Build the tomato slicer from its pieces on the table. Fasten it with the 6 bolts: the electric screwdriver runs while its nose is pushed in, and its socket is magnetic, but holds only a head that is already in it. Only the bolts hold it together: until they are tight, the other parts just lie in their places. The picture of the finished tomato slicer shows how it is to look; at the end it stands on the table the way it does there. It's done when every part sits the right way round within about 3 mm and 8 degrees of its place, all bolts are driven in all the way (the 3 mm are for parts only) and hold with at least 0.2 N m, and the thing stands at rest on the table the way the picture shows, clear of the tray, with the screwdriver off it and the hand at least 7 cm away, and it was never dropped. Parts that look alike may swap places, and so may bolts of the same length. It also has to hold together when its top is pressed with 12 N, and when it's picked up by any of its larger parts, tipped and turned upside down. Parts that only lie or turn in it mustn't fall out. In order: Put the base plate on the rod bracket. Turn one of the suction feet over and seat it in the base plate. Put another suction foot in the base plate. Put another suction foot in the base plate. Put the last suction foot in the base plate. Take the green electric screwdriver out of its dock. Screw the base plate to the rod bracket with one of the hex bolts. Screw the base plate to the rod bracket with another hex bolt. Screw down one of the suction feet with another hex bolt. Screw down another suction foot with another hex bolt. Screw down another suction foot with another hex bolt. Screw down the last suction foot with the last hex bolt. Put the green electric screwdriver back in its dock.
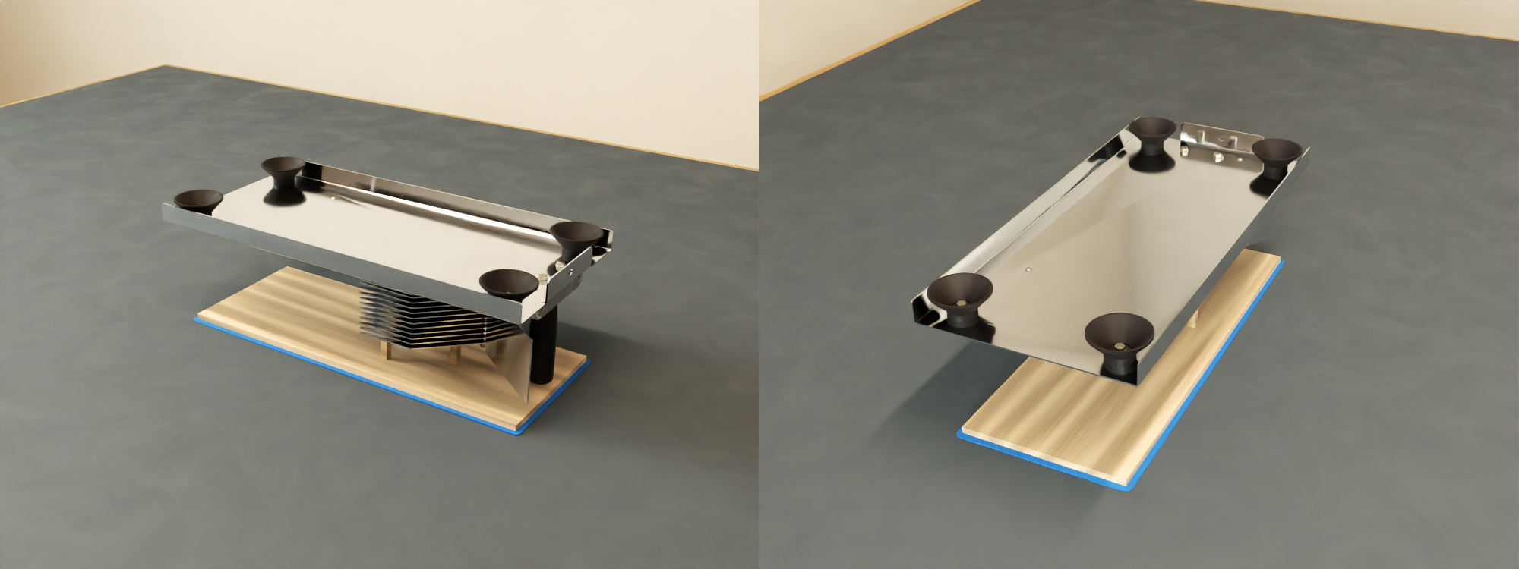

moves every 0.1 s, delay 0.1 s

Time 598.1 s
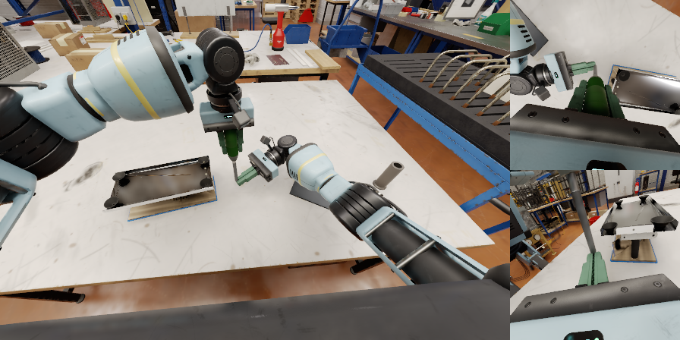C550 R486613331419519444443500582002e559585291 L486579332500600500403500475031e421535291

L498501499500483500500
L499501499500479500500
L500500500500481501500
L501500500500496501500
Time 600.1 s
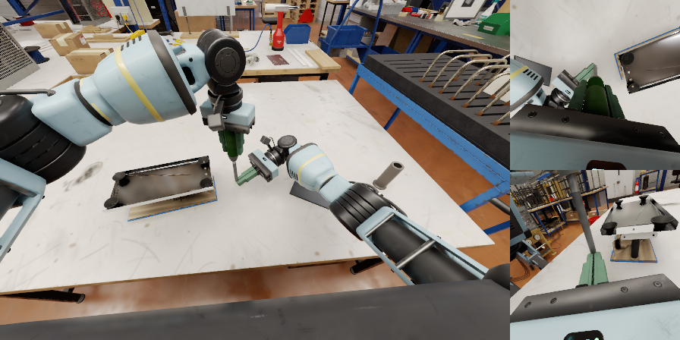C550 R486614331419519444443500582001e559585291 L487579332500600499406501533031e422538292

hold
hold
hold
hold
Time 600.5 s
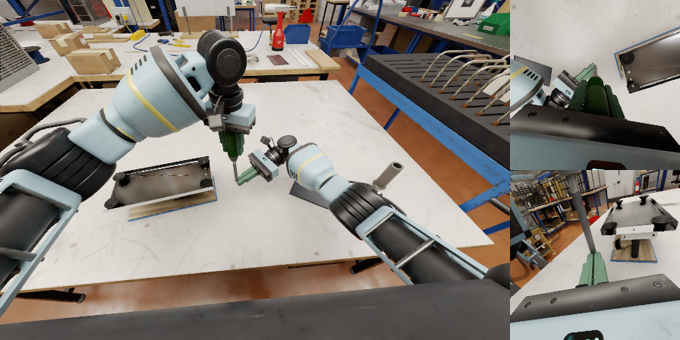C550 R486614331419519444443500582001e558585291 L487579332500600499406501533031e426551292

hold
hold
hold
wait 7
R500500500500500500514
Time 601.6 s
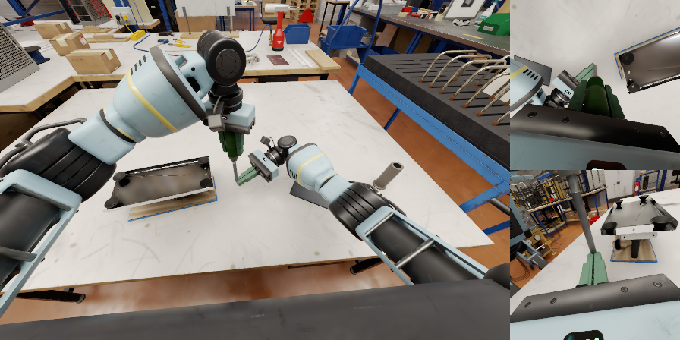C550 R486614331419519444443500582001e558585291 L487579332500600499406501533031e426551292

R500500500500500500511
hold
hold
hold
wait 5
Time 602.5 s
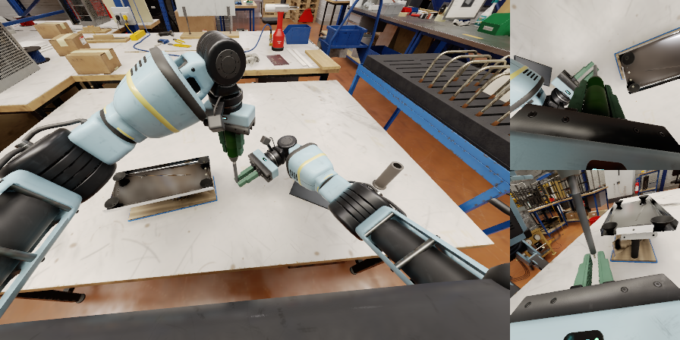C550 R486614331419519444443500582012e558585292 L487579332501600499406501533031e426551292

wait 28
R501500501 L500498499
R504499502 L500495499e498493501
R509499504502499499500 L500487500e497483501
R516500505505498498500 L499478501e497473501
R523501505510495496500e515491505 L498468500e496462499
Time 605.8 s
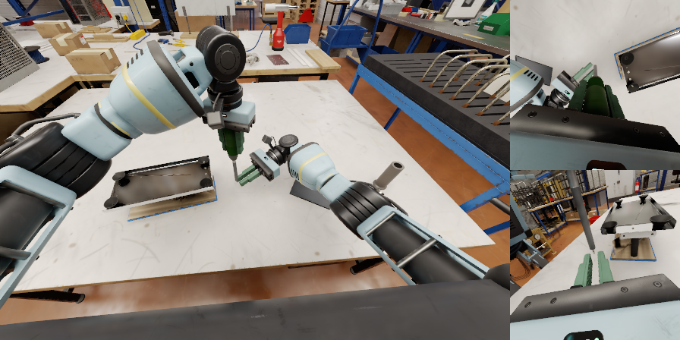C550 R488614332420520444443500582012e559584292 L487577332500600499406501533031e425547292

R531504504515493493500 L497459499e496453497
R535504503519491491500e529493503 L496451499e498448493
R537506500522489490500 L496450500e501449490
R538505501524489490500e533492499 L495449500e503449487
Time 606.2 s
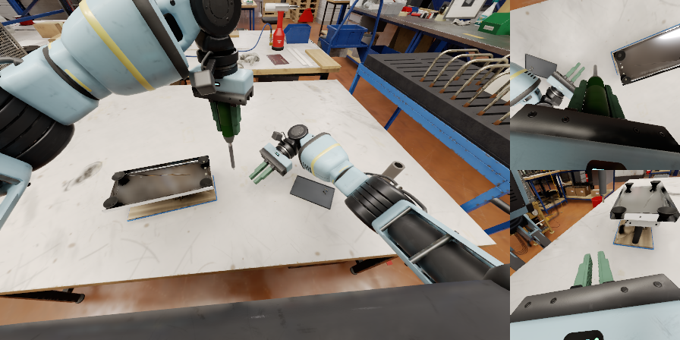C550 R501615334428539443435489575012e569581294 L486560331500600499406501533031e424528291

R538509503523489489500 L494451498e504451484
R539512502522489489500 L491456496e503462484
R538501504524488490500 L487454497e500465484
R538506500523489489500 L478469498e491477487
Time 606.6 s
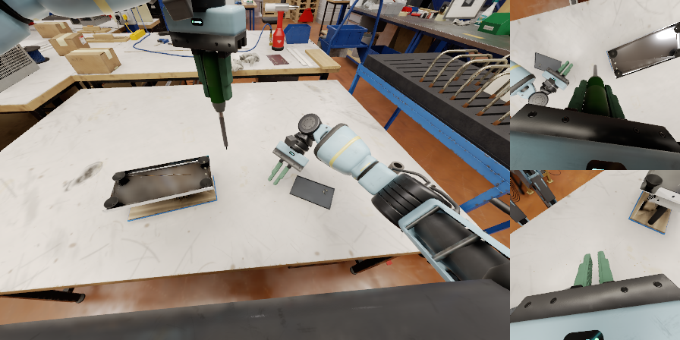C550 R518618335446569452420476556012e584579293 L483538331501600499406501533031e425507285

R536507502523489489500 L469483498
R537508502523489489500 L467502497
R537506503522489489500 L473519496
R539504504523489489500 L481533496e472515497
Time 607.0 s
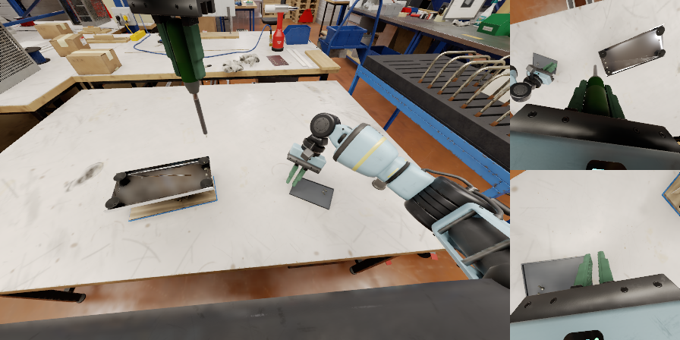C550 R534621336466590474409475532012e599577288 L471532330501600500406501533031e417503281

R539503504523489490500 L487542498
R539502503523489490500 L492547500
R539501504523488489500 L494549501e485522503
R535502504522489490500 L495547501
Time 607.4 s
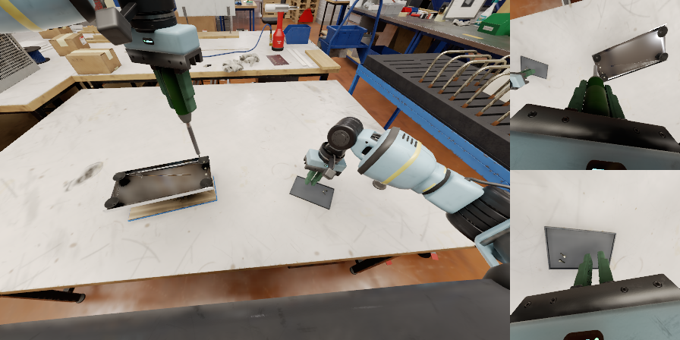C550 R552622338483599504402483508012e614574280 L464549329500600500406501533031e407511281

R530501505519491491500 L497541500
R523502504515493493500 L498532499
R515501504510495496500 L499520499
R508500502505497498500 L499511499e498502499
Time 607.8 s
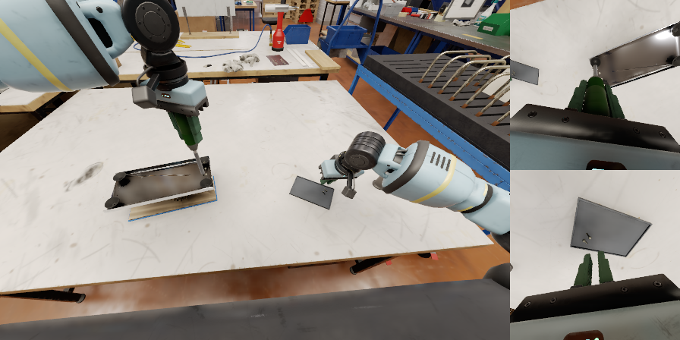C550 R565623340494595531400497490012e625571270 L463568329501600499406501533031e402520282

R503499501502500499500e503497499
R501499500
hold
hold
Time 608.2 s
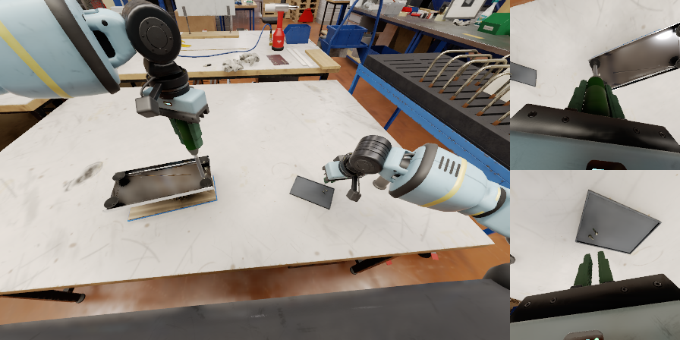C550 R567622340496593536401500488012e627570269 L462570329501600500406501533031e402520281

hold
hold
hold
hold
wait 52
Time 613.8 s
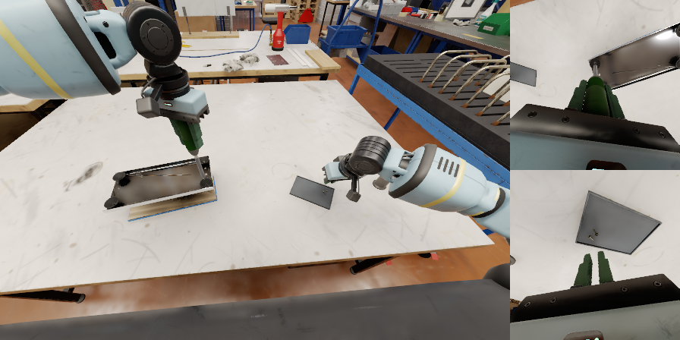C550 R567622340496593535401500489012e627570269 L462570329500600499406501533031e402520281

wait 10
L501501500
L501504500
L501508499
L500511499
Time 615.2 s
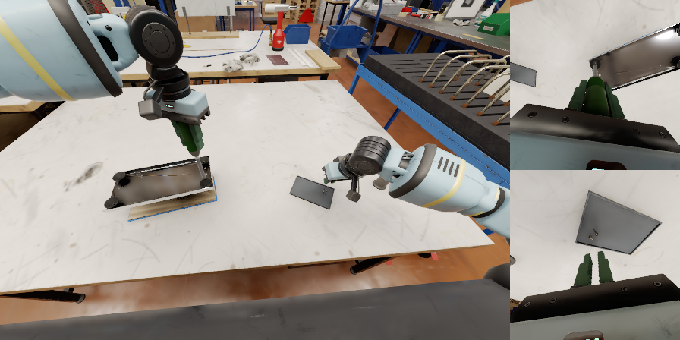C550 R567622340496593535401500489012e627570269 L463572329501600499406501533031e402520281

L500511499
L500511499
L500507500
L499503500
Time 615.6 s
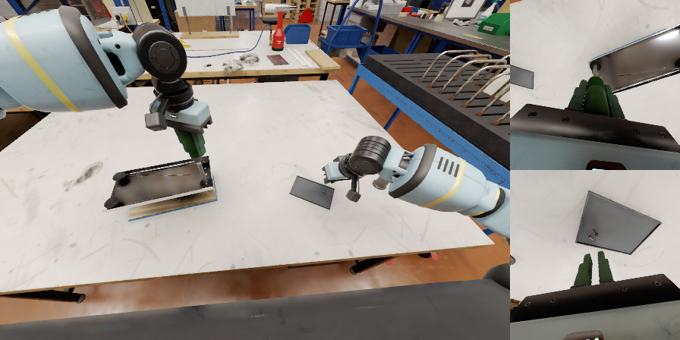C550 R567622340496593535401500489012e627570269 L463577329501600499406501533031e401523282

hold
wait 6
L500500499
L501501499
L500502500
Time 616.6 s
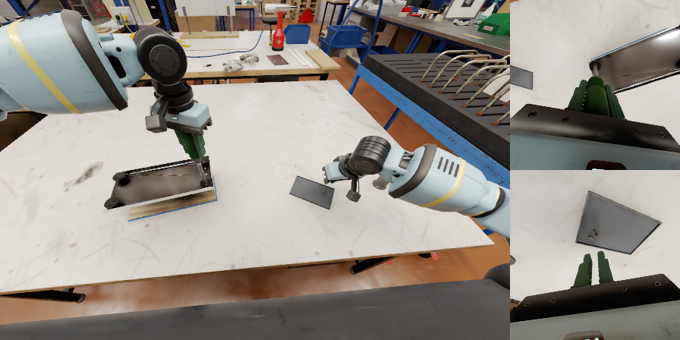C550 R567622340496593535401500489012e627570269 L463577328500600499406501533031e401524282

L500501500
L500499500
L500500499
hold
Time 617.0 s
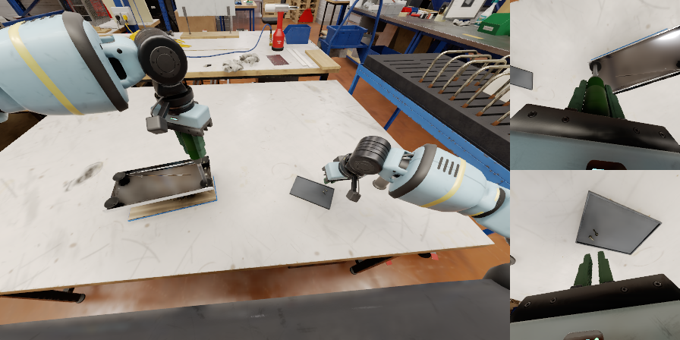C550 R567622340496593535401500489012e627570269 L463578328501600499406501533031e401524282

hold
L500500500
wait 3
L499500501
hold
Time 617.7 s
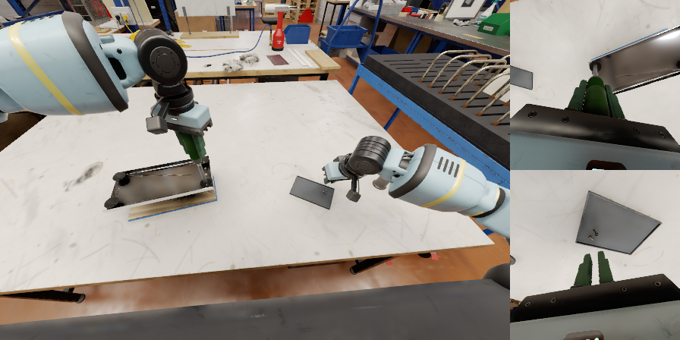C550 R567622340496593535401500489012e627570269 L463578328501600500406501533031e401524282

L499500500
L500500498
L501500497
hold
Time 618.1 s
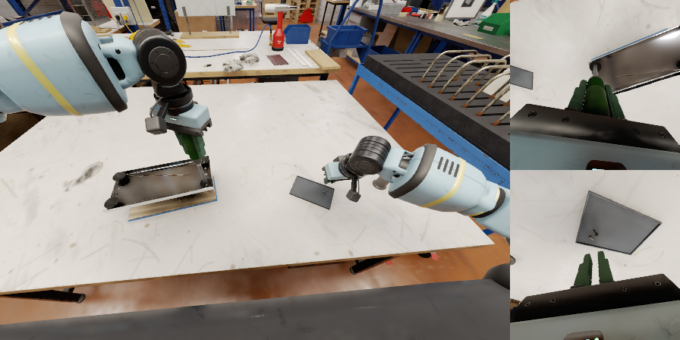C550 R567622340496593535401500489012e627570269 L463578328501600500406501533031e400524282

L502501500
L502501502
L501501502
L500501502
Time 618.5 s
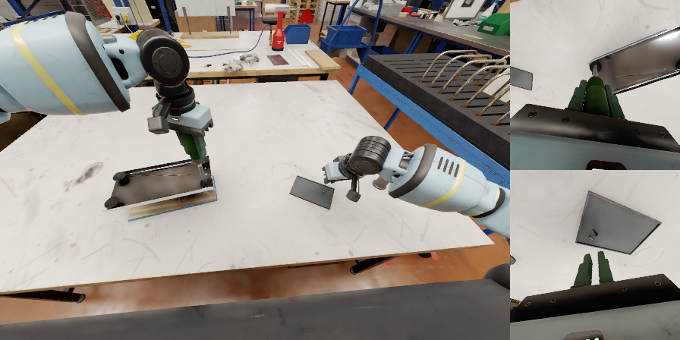C550 R567622340496593535401500489012e627570269 L463578328500600499406500533031e401524282

L499501502
L499501501
L499501500
L499501499
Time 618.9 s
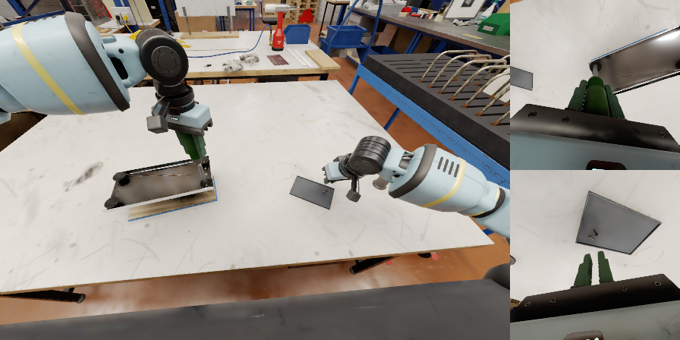C550 R567622340496593535401500489012e627570269 L463578328500600499406501533031e401524282

hold
L500501499
L501501500
hold
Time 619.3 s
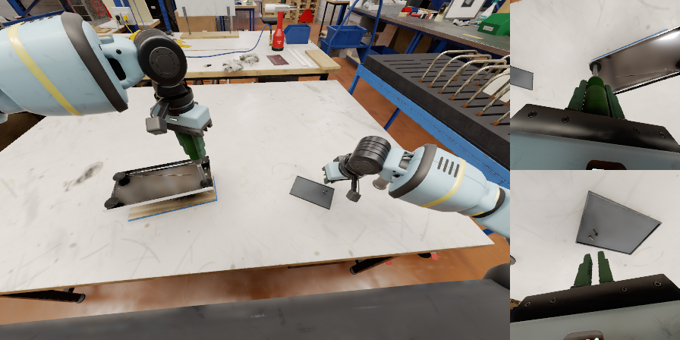C550 R567622340496593535401500489012e627570269 L463578328500600500406501533031e401524282

L501501501
L500501502
L499501502
hold
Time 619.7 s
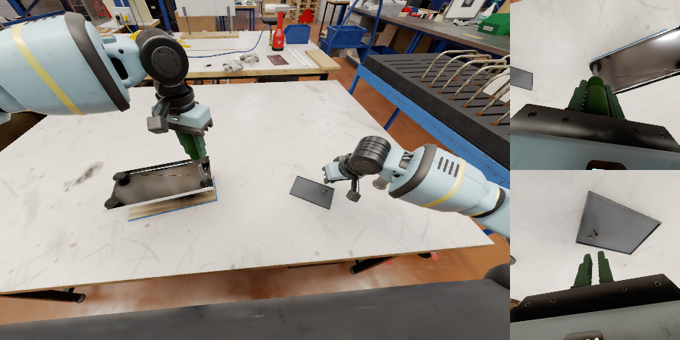C550 R567622340496593535401500489012e627570269 L463578328500600499406501533031e401524282

L499501501
L499501500
hold
L500501500
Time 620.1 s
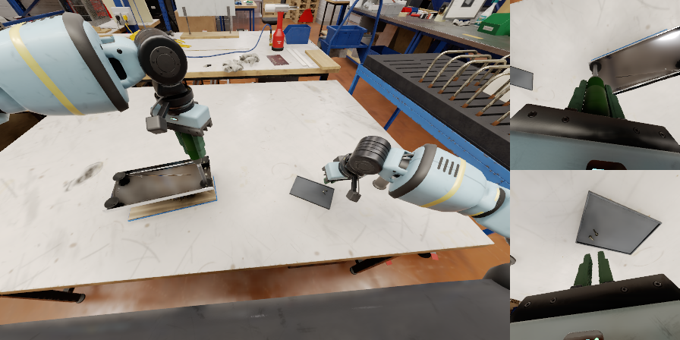C550 R567622340496593535401500489012e627570269 L463578328501600499406501533031e401524282

L500501501
hold
hold
L499500501
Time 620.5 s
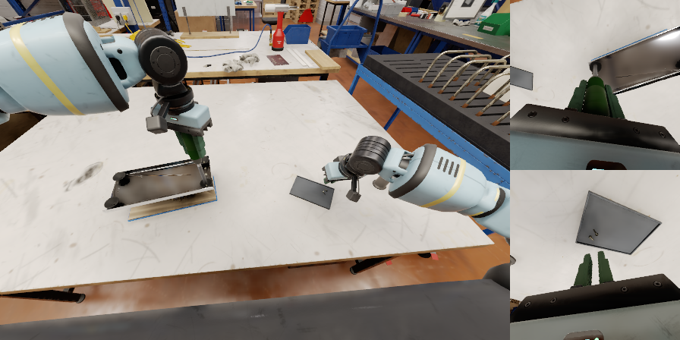C550 R567622340496593535401500489012e627570269 L463578328501600499406501533031e401524282

hold
hold
hold
hold
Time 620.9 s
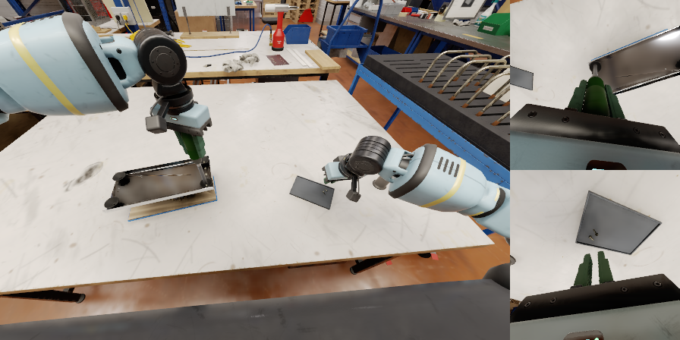C550 R567622340496593535401500489012e627570269 L463578328501600499406501533031e401524282

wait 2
L500499501
hold
L501498501
hold
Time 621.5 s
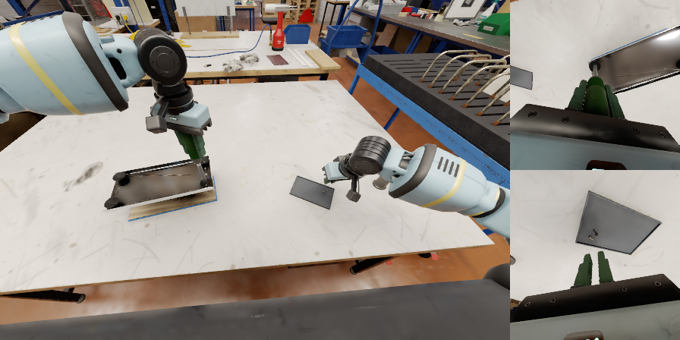C550 R567622340496593535401500489012e627570269 L462578329500600499406501533031e401524282

L501498500
L500498500
hold
hold
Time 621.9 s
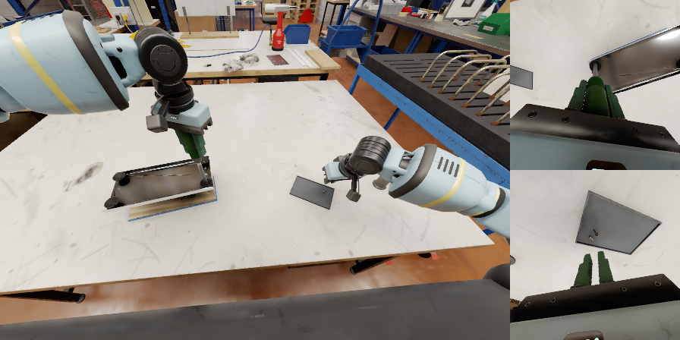C550 R567622340496593535401500489012e627570269 L463577329500600499406501533031e401524282

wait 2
L500500500
hold
L500501500
L501501500
L501501500
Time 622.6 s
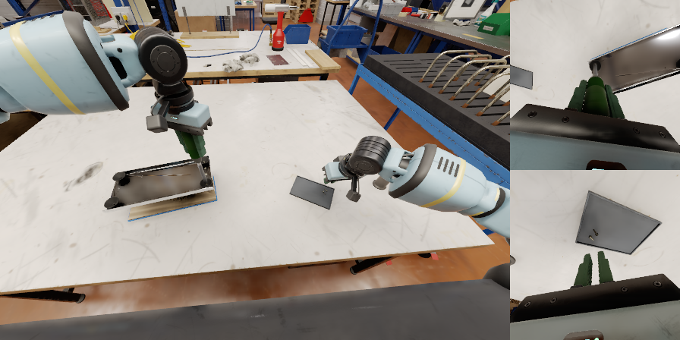C550 R567622340496593535401500489012e627570269 L463578329500600499406501533031e401524282

L500501500
L500502500
L500499500
hold
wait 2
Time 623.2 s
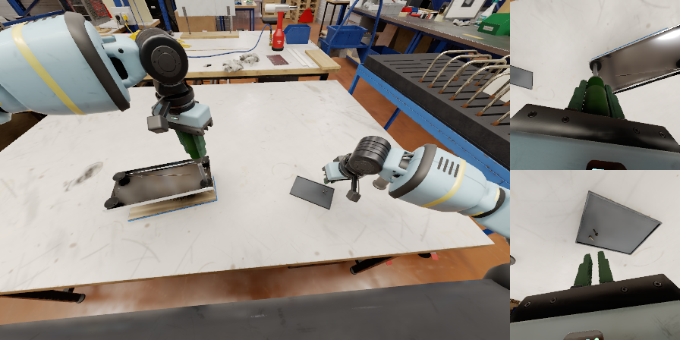C550 R567622340496594535401500489012e627570269 L463578329500600499406501533031e401524282

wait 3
L498500500
L497500500
L498500499
L501500498
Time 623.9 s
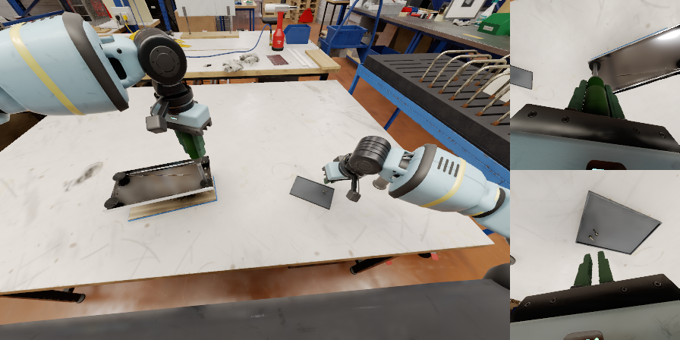C550 R567622340496593535401500489012e627570269 L462578329501600500406501533031e401524282

L502500498
L503500499
L502500502
L501499503
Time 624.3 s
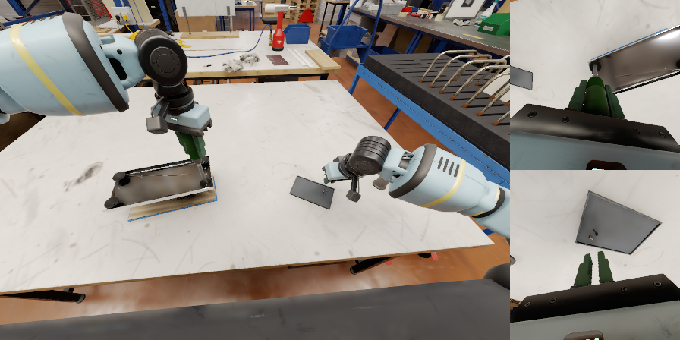C550 R567622340496593535401500489012e627570269 L463578328500600500406500533031e401524282

L499499502
L498500501
L498500499
hold
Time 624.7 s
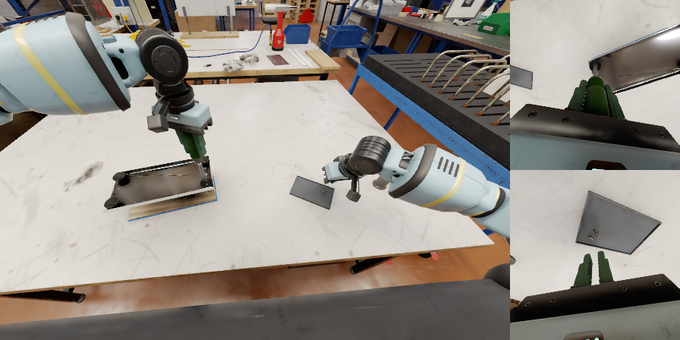C550 R567622340496593535401500489012e627570269 L463578329501600499406501533031e401525282

L499500498
hold
L500500499
L502500499
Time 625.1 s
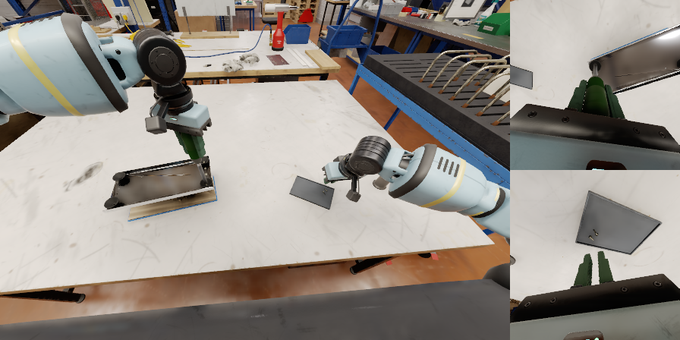C550 R567622340496593535401500489012e627570269 L462578329501600500406501533031e400525282

L502500500
L500499502
hold
L499499501
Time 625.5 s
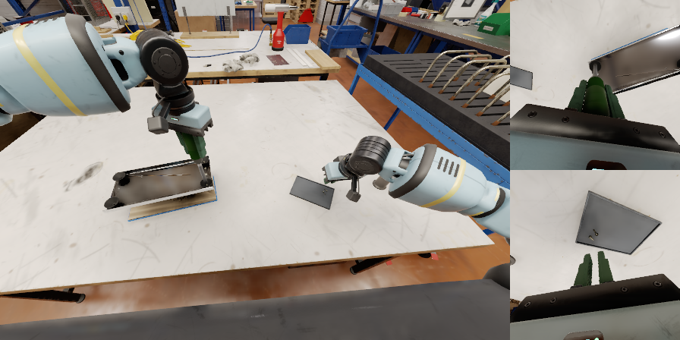C550 R567622340496593535401500489012e627570269 L463578329500600499406501533031e401525282

L499499500
hold
L500499499
L500499498
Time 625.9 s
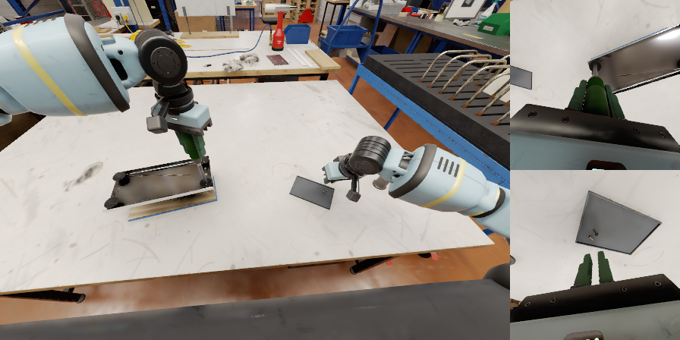C550 R567622340496593535401500489012e627570269 L462578329500600499406501533031e401525282

L501499498
hold
L502500500
L501500501
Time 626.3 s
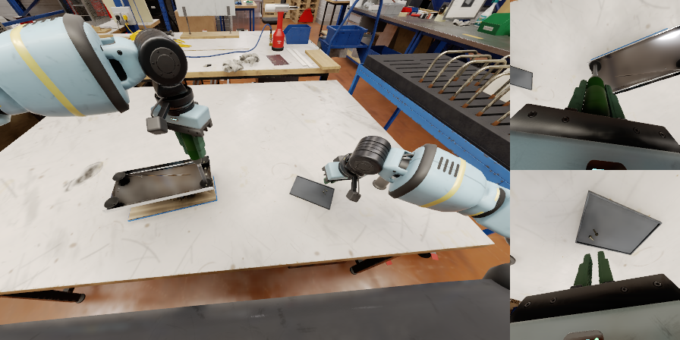C550 R567622340496593535401500489012e627570269 L463578328500600500406501533031e401525282

hold
L499499500
hold
hold
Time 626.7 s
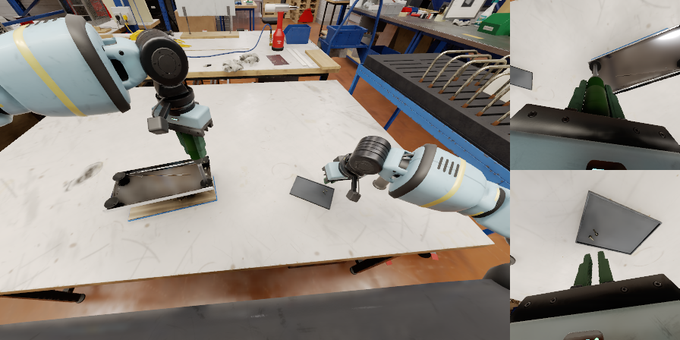C550 R567622340496593535401500489012e627570269 L463578329500600499406501533031e401525282

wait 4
L500500500
L500500501
L500500501
L500501500
L499502500
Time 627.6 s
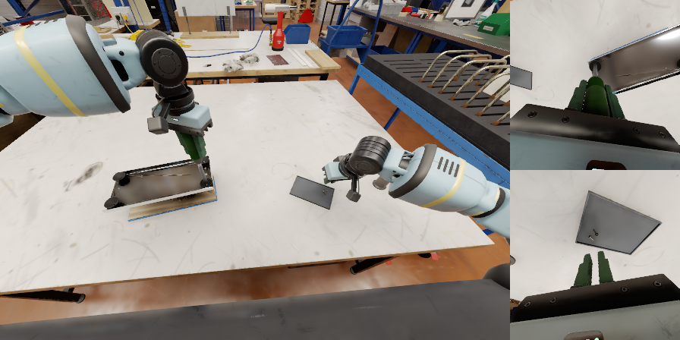C550 R567622340496593535401500489012e627570269 L463579329500600499406501533031e401525282

hold
L499501501
hold
L500502500
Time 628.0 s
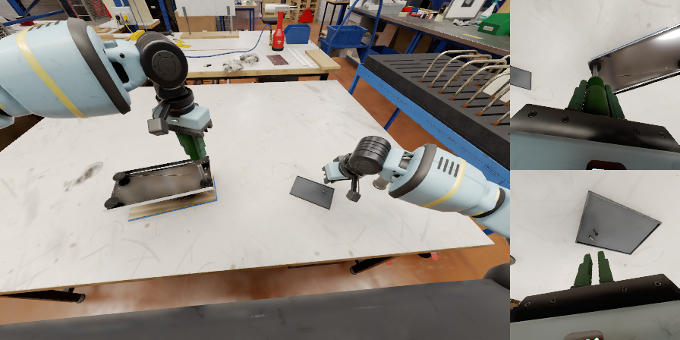C550 R567622340496593535401500489012e627570269 L462579329501600499406501533031e401526282

hold
L500499500
hold
hold
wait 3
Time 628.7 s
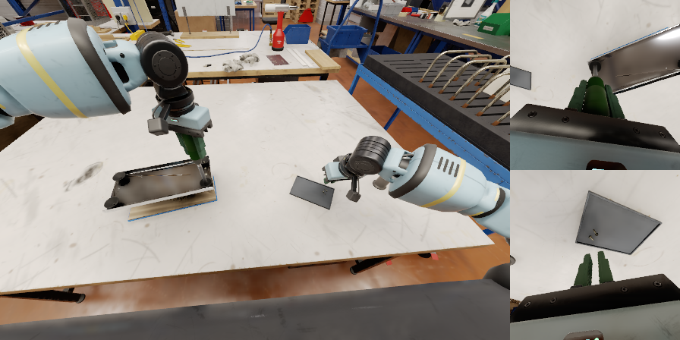C550 R567622340496593535401500489012e627570269 L462579329500600499406501533031e401526282

hold
L501499499
L502499499
L502499501
L500499502
L498500500
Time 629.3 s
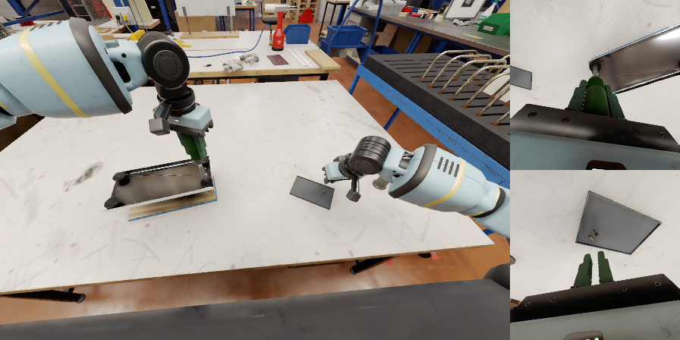C550 R567622340496593535401500489012e627570269 L463579329500600499406501533031e401526283

L497500499
L498500498
L500500498
L501500498
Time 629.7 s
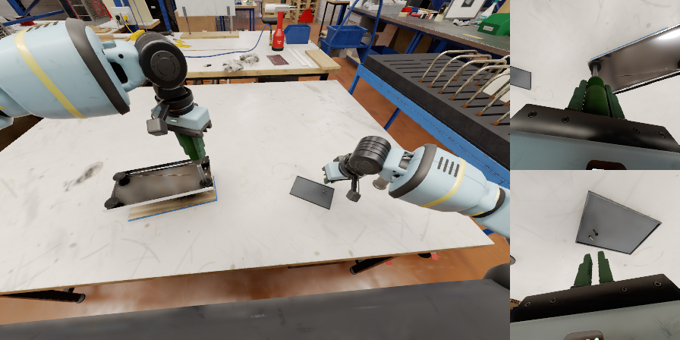C550 R567622340496593535401500489012e627570269 L462579329501600500406501533031e400526282

L501500499
L502500500
L502500502
L501500502
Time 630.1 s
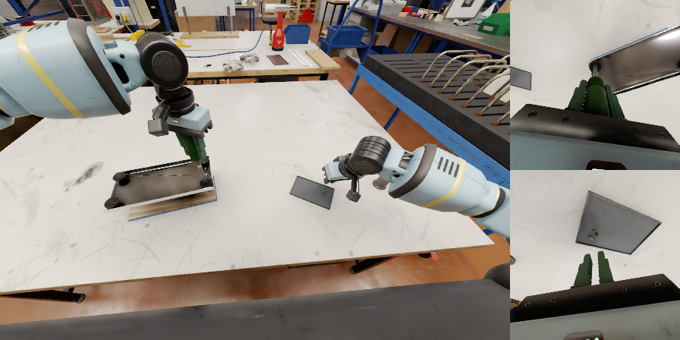C550 R567622340496593535401500489012e627570269 L463579329500600499406500533031e401526282

L499500502
hold
L498499501
hold
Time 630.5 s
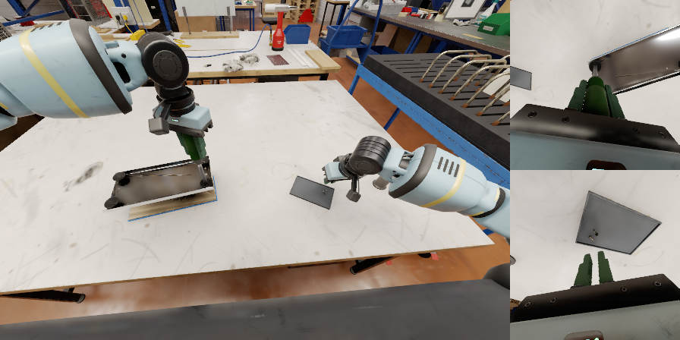C550 R567622340496593535401500489012e627570269 L462579329501600499406501533031e401526283

L499500499
L500500499
L501500499
hold
